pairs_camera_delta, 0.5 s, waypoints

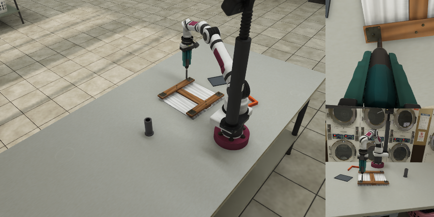R 148 -278 1666, 4 78 63, -86 34 -37, 27. Camera 975, -5 -78 -62

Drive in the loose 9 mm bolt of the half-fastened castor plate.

position x=+0 y=+6 z=+5 rotation rx=-0.1 ry=+0.0 rz=-0.1 grip=-27
